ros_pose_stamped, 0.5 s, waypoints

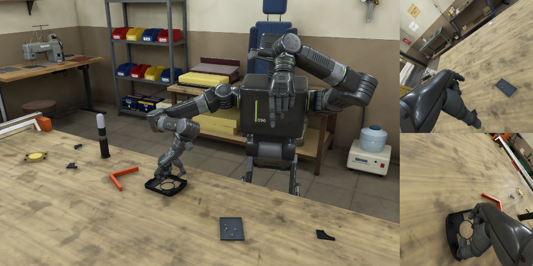R 457 -353 48, -6 12 -99, 47 -87 -14, 31, tips 16 15 108, 16 79 108, 6 43 74, -10 40 66, -21 39 60. L 552 35 382, 0 0 -100, -100 0 0, 72, tips 15 12 123, 15 -105 124, 6 -44 76, -10 -39 68, -21 -38 62. Base. Camera 1535 84 734, -88 -26 -39, -28 96 -2
right_pose: {position: {x: 0.4567, y: -0.3531, z: 0.0483}, orientation: {x: -0.968, y: -0.242, z: 0.017, w: 0.067}}
right_gripper: {position: 0.0313}
right_thumb: {thumb_x: 0.0160, thumb_y: 0.0148, thumb_z: 0.1080}
right_index: {index_x: 0.0157, index_y: 0.0788, index_z: 0.1081}
right_middle: {middle_x: 0.0061, middle_y: 0.0433, middle_z: 0.0742}
right_ring: {ring_x: -0.0096, ring_y: 0.0402, ring_z: 0.0657}
right_little: {little_x: -0.0211, little_y: 0.0393, little_z: 0.0596}
left_pose: {position: {x: 0.5520, y: 0.0349, z: 0.3816}, orientation: {x: 0.708, y: -0.706, z: -0.002, w: 0.001}}
left_gripper: {position: 0.0719}
left_thumb: {thumb_x: 0.0151, thumb_y: 0.0123, thumb_z: 0.1230}
left_index: {index_x: 0.0149, index_y: -0.1054, index_z: 0.1237}
left_middle: {middle_x: 0.0060, middle_y: -0.0437, middle_z: 0.0756}
left_ring: {ring_x: -0.0102, ring_y: -0.0393, ring_z: 0.0683}
left_little: {little_x: -0.0214, little_y: -0.0377, little_z: 0.0620}
base: {forward: 0.0000, left: 0.0000, turn_left: 0.000}

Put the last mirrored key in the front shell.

right_pose: {position: {x: 0.4566, y: -0.3531, z: 0.0483}, orientation: {x: -0.968, y: -0.242, z: 0.017, w: 0.067}}
right_thumb: {thumb_x: 0.0159, thumb_y: 0.0145, thumb_z: 0.1080}
right_index: {index_x: 0.0155, index_y: 0.0789, index_z: 0.1081}
right_middle: {middle_x: 0.0061, middle_y: 0.0433, middle_z: 0.0743}
right_ring: {ring_x: -0.0097, ring_y: 0.0403, ring_z: 0.0658}
right_little: {little_x: -0.0212, little_y: 0.0394, little_z: 0.0597}
left_pose: {position: {x: 0.5526, y: 0.0392, z: 0.3750}, orientation: {x: 0.714, y: -0.700, z: -0.001, w: 0.001}}
left_gripper: {position: 0.0572}
left_thumb: {thumb_x: 0.0151, thumb_y: 0.0026, thumb_z: 0.1245}
left_index: {index_x: 0.0149, index_y: -0.0902, index_z: 0.1239}
left_middle: {middle_x: 0.0062, middle_y: -0.0439, middle_z: 0.0744}
left_ring: {ring_x: -0.0101, ring_y: -0.0403, ring_z: 0.0663}
left_little: {little_x: -0.0214, little_y: -0.0388, little_z: 0.0595}
